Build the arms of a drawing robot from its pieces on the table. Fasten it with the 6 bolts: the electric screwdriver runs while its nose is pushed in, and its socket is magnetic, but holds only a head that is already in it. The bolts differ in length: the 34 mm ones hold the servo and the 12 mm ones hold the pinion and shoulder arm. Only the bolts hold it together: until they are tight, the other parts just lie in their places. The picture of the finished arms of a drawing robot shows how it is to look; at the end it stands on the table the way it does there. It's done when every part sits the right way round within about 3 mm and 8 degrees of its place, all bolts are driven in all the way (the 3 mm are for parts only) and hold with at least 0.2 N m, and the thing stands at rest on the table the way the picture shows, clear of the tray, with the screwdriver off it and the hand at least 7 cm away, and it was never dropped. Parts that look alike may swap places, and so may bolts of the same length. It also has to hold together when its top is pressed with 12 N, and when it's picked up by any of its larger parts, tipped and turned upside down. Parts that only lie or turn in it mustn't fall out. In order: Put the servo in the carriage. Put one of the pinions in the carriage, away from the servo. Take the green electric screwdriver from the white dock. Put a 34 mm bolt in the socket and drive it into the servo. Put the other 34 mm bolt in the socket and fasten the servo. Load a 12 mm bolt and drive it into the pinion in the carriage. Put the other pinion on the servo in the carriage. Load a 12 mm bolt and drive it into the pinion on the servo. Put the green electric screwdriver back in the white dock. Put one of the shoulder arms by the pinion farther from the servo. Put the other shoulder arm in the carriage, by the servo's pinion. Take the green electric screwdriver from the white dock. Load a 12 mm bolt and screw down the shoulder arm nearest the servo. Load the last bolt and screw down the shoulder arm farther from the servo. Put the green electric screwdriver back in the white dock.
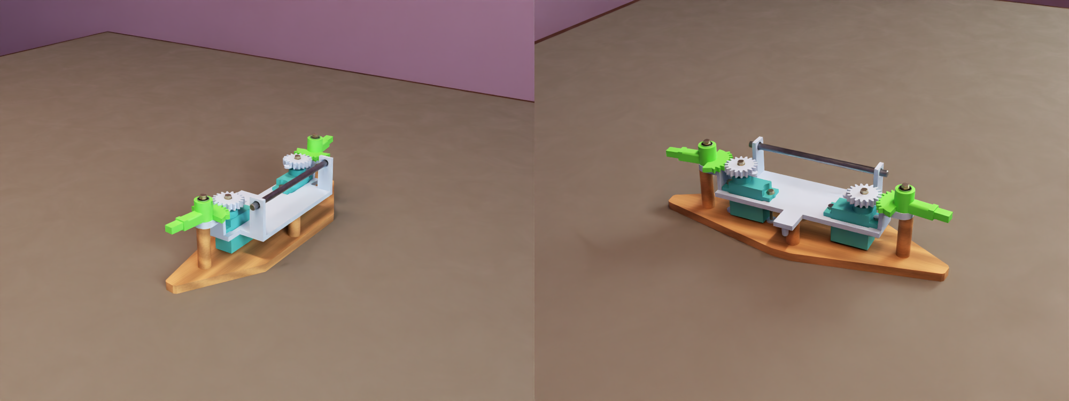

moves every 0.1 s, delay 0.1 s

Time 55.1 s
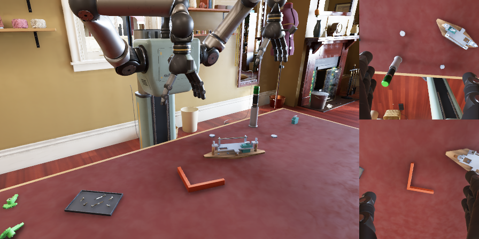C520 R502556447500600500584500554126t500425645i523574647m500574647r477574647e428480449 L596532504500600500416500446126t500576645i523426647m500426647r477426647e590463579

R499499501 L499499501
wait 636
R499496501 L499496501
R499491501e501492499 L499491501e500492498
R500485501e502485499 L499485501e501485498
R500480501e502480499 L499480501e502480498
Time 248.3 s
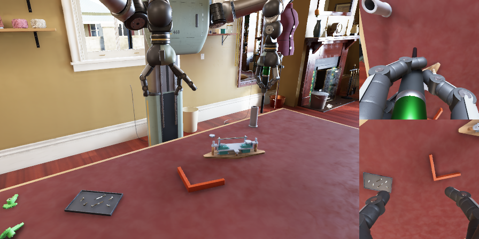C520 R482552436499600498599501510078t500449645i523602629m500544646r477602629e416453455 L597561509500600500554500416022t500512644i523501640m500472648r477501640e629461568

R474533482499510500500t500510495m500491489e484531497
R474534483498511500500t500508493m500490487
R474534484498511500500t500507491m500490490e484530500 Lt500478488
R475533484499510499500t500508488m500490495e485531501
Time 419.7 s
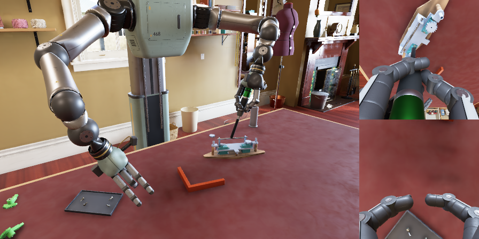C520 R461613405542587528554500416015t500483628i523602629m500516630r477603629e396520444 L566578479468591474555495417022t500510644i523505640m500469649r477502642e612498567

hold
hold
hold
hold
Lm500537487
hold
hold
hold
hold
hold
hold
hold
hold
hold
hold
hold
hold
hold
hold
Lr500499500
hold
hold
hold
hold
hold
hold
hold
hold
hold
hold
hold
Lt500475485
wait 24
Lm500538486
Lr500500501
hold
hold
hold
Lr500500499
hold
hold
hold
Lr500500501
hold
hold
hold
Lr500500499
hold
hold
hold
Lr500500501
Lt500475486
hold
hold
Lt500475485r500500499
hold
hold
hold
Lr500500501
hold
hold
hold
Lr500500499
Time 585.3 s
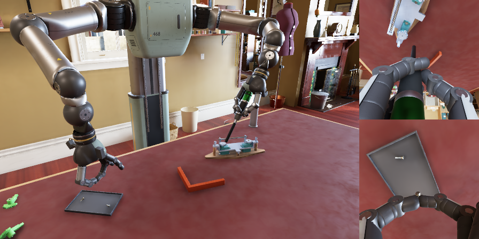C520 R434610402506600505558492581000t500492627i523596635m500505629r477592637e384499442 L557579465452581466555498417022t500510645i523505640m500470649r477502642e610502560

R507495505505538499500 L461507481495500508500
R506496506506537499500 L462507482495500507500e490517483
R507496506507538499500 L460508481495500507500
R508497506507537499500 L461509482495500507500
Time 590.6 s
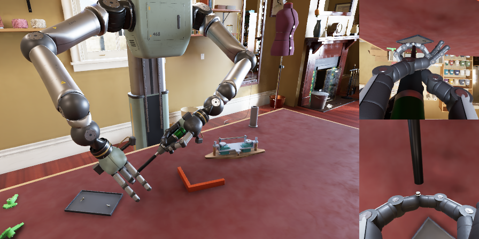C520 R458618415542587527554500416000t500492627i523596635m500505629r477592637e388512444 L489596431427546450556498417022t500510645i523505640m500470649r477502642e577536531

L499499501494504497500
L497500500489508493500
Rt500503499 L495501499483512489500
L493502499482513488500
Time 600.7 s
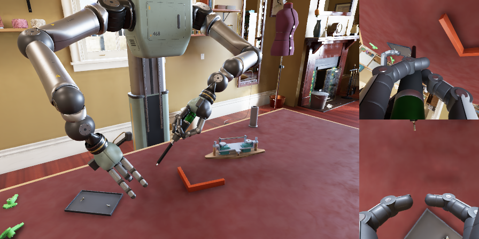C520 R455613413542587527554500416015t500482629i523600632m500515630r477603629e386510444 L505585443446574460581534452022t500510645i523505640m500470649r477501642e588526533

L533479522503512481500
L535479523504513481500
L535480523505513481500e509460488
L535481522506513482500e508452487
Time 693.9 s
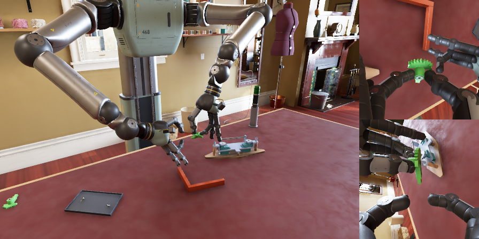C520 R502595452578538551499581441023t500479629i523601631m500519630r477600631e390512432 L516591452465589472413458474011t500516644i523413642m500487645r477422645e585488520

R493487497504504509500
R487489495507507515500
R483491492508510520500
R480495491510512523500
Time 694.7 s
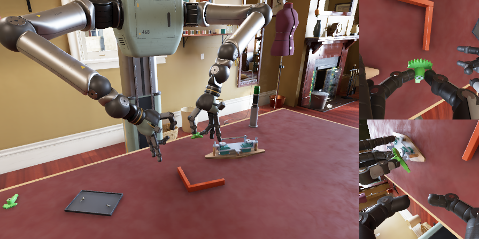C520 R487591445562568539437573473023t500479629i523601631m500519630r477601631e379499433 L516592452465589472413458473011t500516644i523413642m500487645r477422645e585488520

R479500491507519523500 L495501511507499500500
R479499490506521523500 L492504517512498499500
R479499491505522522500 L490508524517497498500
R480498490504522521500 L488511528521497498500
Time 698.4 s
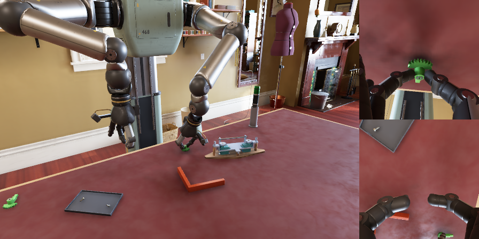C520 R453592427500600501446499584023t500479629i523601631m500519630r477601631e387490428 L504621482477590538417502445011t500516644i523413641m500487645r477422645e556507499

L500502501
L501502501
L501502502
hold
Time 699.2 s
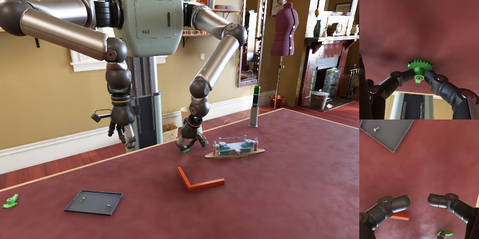C520 R453592427500600501446499584023t500479629i523601631m500519630r477601631e387490428 L504622482477590538417502445011t500516644i523413641m500487645r477422645e555507499

hold
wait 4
Lt500497499i500499499m500505498
Lt500499500i500499500m500501500
Lt500501500m500499500
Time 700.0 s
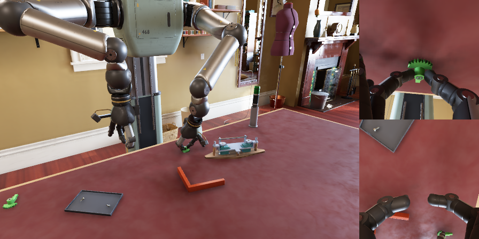C520 R453592427500600501446499584023t500479629i523601631m500519630r477601631e387490428 L504622482477590538417502445012t500516644i523414642m500486645r477422645e555507499

Li500499499
Lt500501500m500499500
Lt500502500
Lt500503500m500498500
hold
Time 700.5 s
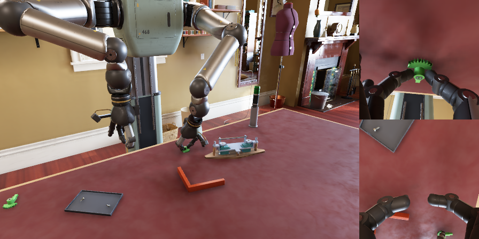C520 R453592427500600501446499584023t500479629i523601631m500519630r477601631e387490428 L504622482477590538417502445015t500518644i523413641m500485646r477422645e555507499

Li500496498m500497500r500494497
Lt500502500i500490493m500497500r500485492
Li500489492m500497501r500483491
Lt500502501r500484490
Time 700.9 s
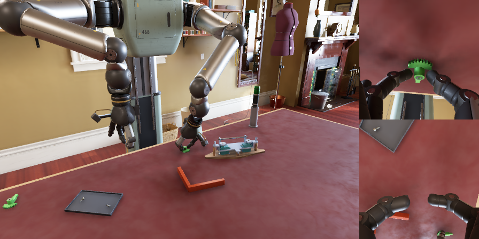C520 R453592427500600501446499584023t500479629i523601631m500519630r477601631e387490428 L504622482477590538417502445021t500520644i523407637m500482646r477413640e555507499

L500498501i500493494r500489492
L500496501m500499500
L500491501i500496497r500496496
L500485501
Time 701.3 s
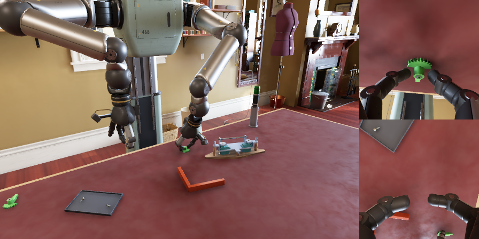C520 R453592427500600501446499584023t500479629i523601631m500519630r477601631e387490428 L504621482477590538417502445024t500522645i523398630m500480646r477399631e556506499

L500482501i500499499
L500484502
L500489502i500498498
hold
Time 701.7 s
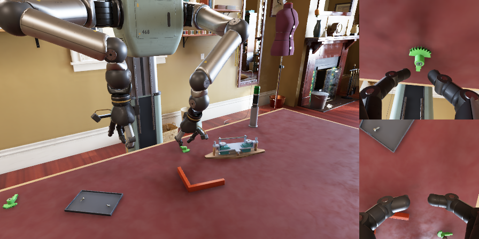C520 R453592427500600501446499584023t500479629i523601631m500519630r477601631e387490428 L504615482477590538417502445024t500522645i523399631m500480646r477398629e558502499

hold
hold
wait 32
Lt500501501m500498501
Lt500512504m500488504
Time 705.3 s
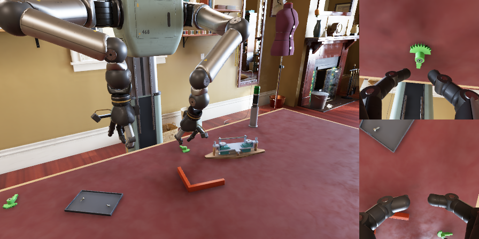C520 R453592427500600501446499584023t500479629i523601631m500519630r477601631e387490428 L504614482477590538417502445025t500522645i523399631m500479647r477398629e558502499

Lt500531505m500469505
Lt500545501m500456501
Lt500542496m500460496
hold
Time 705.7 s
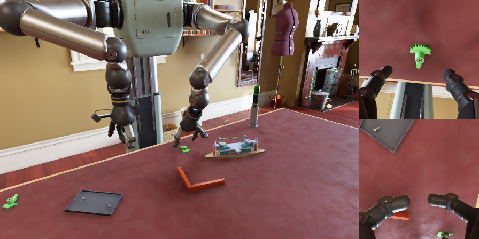C520 R453592427500600501446499584023t500479629i523601631m500519630r477601631e387490428 L504614482477590538417502445105t500561650i523399631m500437650r477398629e558502499

Lt500516495
hold
Lt500504499m500498499
Lt500501500
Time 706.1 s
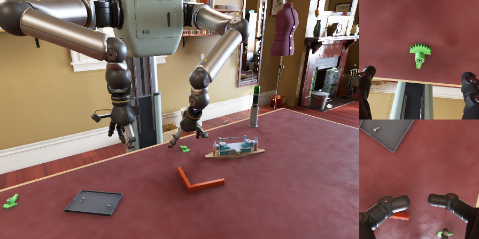C520 R453592427500600501446499584023t500479629i523601631m500519630r477601631e387490428 L504614482477590538417502445126t500576645i523399631m500427647r477398629e558502499

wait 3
Lt500499500i500498498m500501500
L500499501500500499500t500497501i500499499m500504502
L500499501499500499500t500494502i500501500m500511503r500503503
L501499501498500499500t500485505i500502502m500526506r500504504
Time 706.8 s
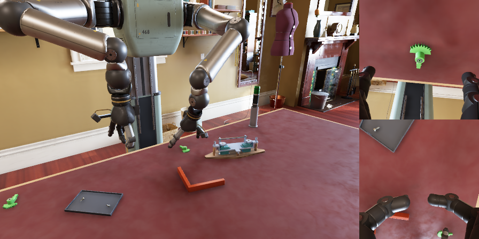C520 R453592427500600501446499584023t500479629i523601631m500519630r477601631e387490428 L504614482478590538417503445125t500573646i523401632m500430648r477398630e558502499

L501500502497500498500t500474506i500504503m500541504r500506505
L500500502496500498500t500473504i500505504m500540500r500506505
L500500502496500498500t500472500i500506504m500538494r500506505
L500500502495500497500t500482497i500507505m500518494r500507505
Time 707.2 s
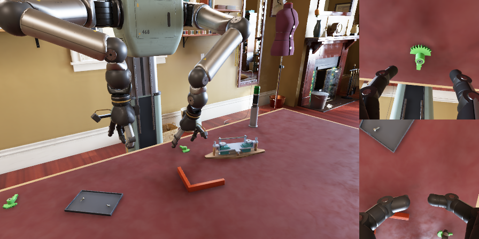C520 R453592427500600501446499584023t500479629i523601631m500519630r477601631e387490428 L504614482481592533417502445051t500546652i523406637m500477650r477405635e560501500

L500500502495500497500t500517493i500491492m500469496r500493494
L500500502495501497500t500525494m500462499
L500500502495501497500t500516496i500491492m500474499
L500500502495500497500t500498497i500496496
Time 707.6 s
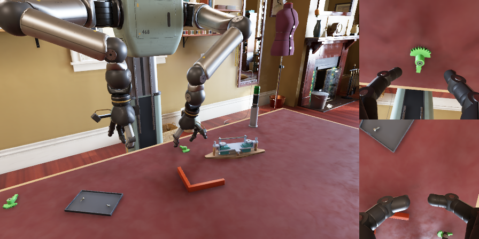C520 R453592427500600501446499584023t500479629i523601631m500519630r477601631e387490428 L504615482485595526416502445089t500558646i523399631m500451647r477399631e561501500

L500500502495500497500t500494499m500498499
L500500502495500497500t500492499m500502499
L500500502495500497500t500492500i500499500m500505500
L500500502495500497500t500490495m500508496
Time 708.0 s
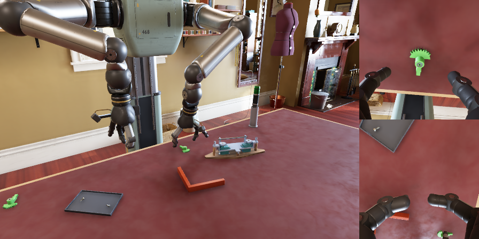C520 R453592427500600501446499584023t500479629i523601631m500519630r477601631e387490428 L504615482489597520416502445081t500551645i523398629m500452646r477398630e562500501

L500500502495501497500t500491494m500506498
L501501501495501497500t500493493m500506494
L500501501494500497500t500494492m500505493
L500501502493500496500m500504493
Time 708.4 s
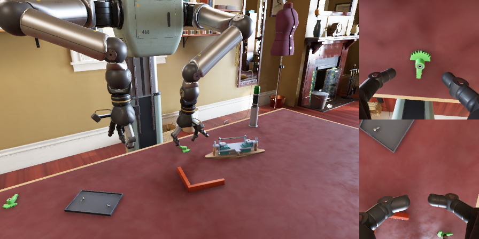C520 R453592427500600501446499584023t500479629i523601631m500519630r477601631e387490428 L505616482493599513416501446062t500541639i523397629m500461642r477398630e562500501

L499501502492500495500m500504493
L499500501493501496500t500499497m500504493
L500500502494501497500
L501500502496500498500t500499498
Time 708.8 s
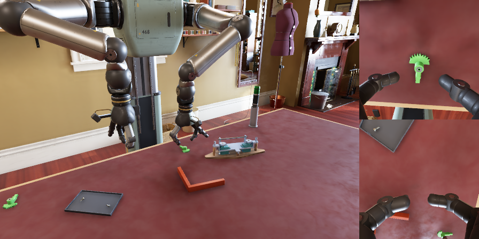C520 R453592427500600501446499584023t500479629i523601631m500519630r477601631e387490428 L504616482500600501416500446051t500536633i523397629m500467632r477398630e561500500

Lt500498498
Lt500498502i500501501m500506498r500501501
Lt500494501i500504504m500512496r500505504
Lt500500499i500500499m500499501r500500499
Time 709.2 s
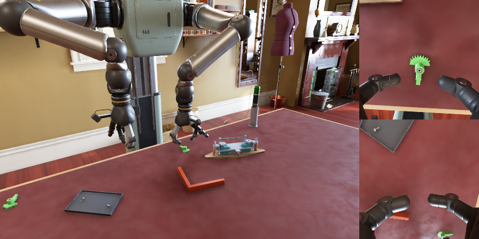C520 R453592427500600501446499584023t500479629i523601631m500519630r477601631e387490428 L504616482500600500416500446043t500533632i523399630m500473629r477399631e561500500

Li500499499m500495502r500498498
Lt500502498
hold
hold
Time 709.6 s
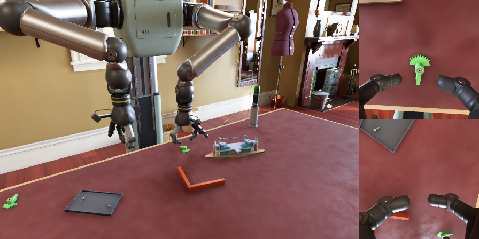C520 R453592427500600501446499584023t500479629i523601631m500519630r477601631e387490428 L504616482500600500416500446048t500534630i523397629m500468631r477397629e561500500

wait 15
L500501501
L501505501
L501510502500500499500t500500499m500500499
L501516502
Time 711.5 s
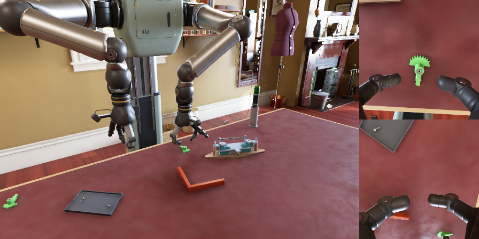C520 R453592427500600501446499584023t500479629i523601631m500519630r477601631e387490428 L505618482501600500416500446048t500534630i523397629m500468631r477397629e560502500

L500520502
L500519502
L499514501
L500509501
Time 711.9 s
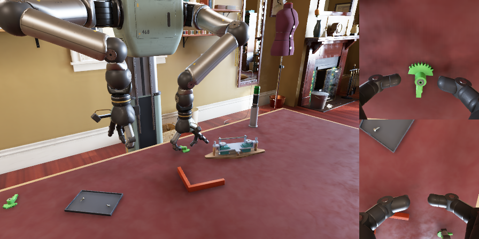C520 R453592427500600501446499584023t500479629i523601631m500519630r477601631e387490428 L505627483501600500416501446048t500534629i523397629m500468630r477397629e558507501

L501504501
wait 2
Lt500500501m500500501
hold
Lt500499501m500501501
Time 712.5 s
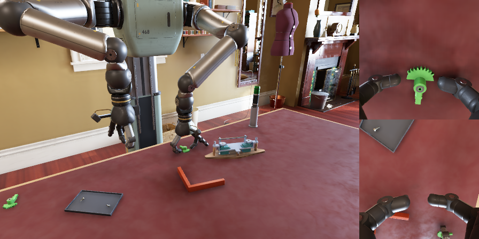C520 R453592427500600501446499584023t500479629i523601631m500519630r477601631e387490428 L505627482501600500416501446047t500534629i523397629m500468630r477397629e558508501

Lt500496501m500504501
Lt500497501i500501501m500505499r500501501
Lt500494499i500505504m500510497r500506505
Lt500490497i500506505m500515495
Lt500490497i500506505m500513496r500506505
Lt500491498i500506505m500510498r500506505
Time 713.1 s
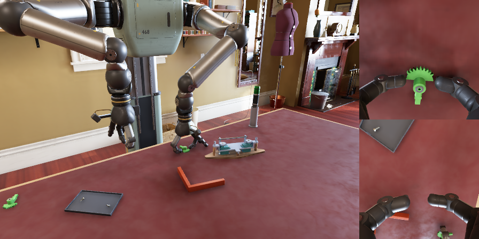C520 R453592427500600501446499584023t500479629i523601631m500519630r477601631e387490428 L505628482501600500416501446031t500528628i523401632m500479628r477401632e558508501

Li500506505m500510497r500506505
Lt500491497i500506505r500506505
Li500507505r500506505
Li500508506
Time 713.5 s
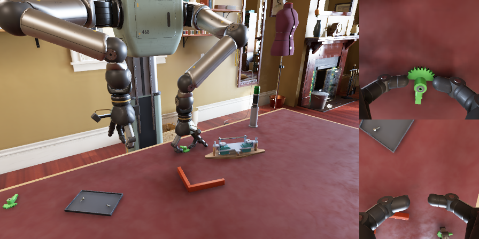C520 R453592427500600501446499584023t500479629i523601631m500519630r477601631e387490428 L505627482502600500416502446030t500527628i523403634m500478629r477403634e557507501

Lt500492497m500511495r500508506
hold
hold
hold
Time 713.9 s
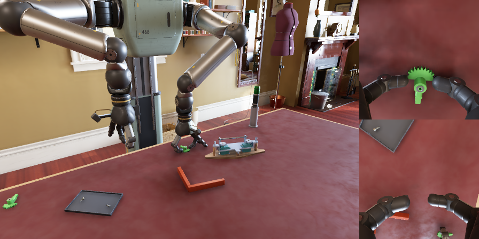C520 R453592427500600501446499584023t500479629i523601631m500519630r477601631e387490428 L505627483503600501416503446030t500527629i523405636m500478629r477405636e557507500

L499500501
L499496501
L499490501t500490497m500513495
L500486501
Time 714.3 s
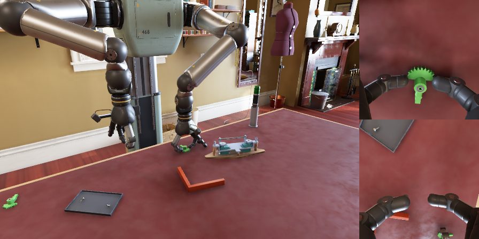C520 R453592427500600501446499584023t500479629i523601631m500519630r477601631e387490428 L505625483502600500416502446030t500526629i523410639m500478629r477409639e558506500

L501487501
L500490501m500514494
L500495501500500501500m500514493
L500498501
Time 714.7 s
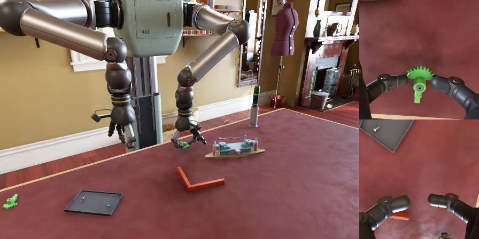C520 R453592427500600501446499584023t500479629i523601631m500519630r477601631e387490428 L505621483501600500416501446030t500526630i523411640m500478630r477411640e560503501

L500499501
hold
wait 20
L501499501500499500500
L503497501500495500500
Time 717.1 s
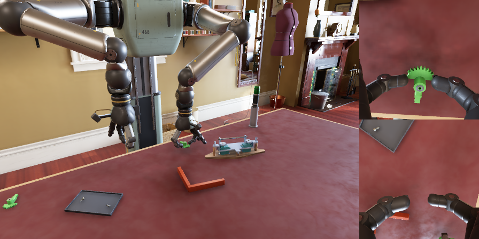C520 R453592427500600501446499584023t500479629i523601631m500519630r477601631e387490428 L505621483501600500416501446030t500526630i523411640m500478630r477411640e560503501

L506494500500490500500
L510490500499483500500
L515486501499477500500
L518485501500472500500
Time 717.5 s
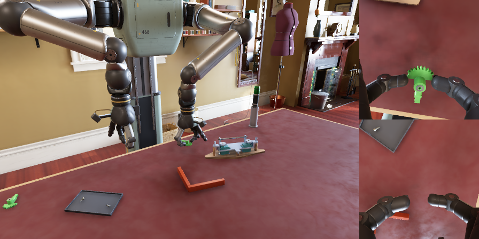C520 R453592427500600501446499584023t500479629i523601631m500519630r477601631e387490428 L509617482501600500431500427030t500526630i523411640m500478630r477411640e565502504

L519484500500469500500m500514492e517493511
L519484500500467500500
L520485499500467500500
L520487499500468500500t500491496m500514493
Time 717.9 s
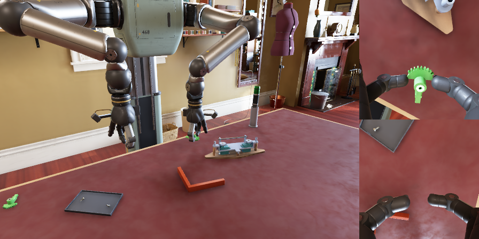C520 R453592427500600501446499584023t500479629i523601631m500519630r477601631e387490428 L517611481500600500473500404030t500526630i523411640m500478629r477411640e573500509

L521488500500467500500
L520489500500467500500
L519489500500468500500
L520490500500468499500
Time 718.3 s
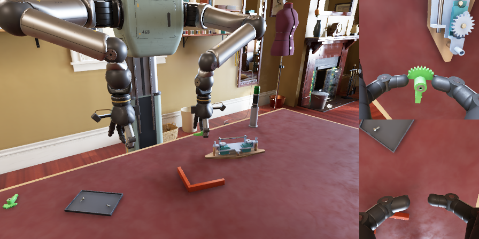C520 R453592427500600501446499584023t500479629i523601631m500519630r477601631e387490428 L526606481500600500522500402030t500526630i523411640m500478629r477411640e580499516

L520491499500468499500
L520491499500467500500e510496512
L519491500500467500500
L520492499500468500500
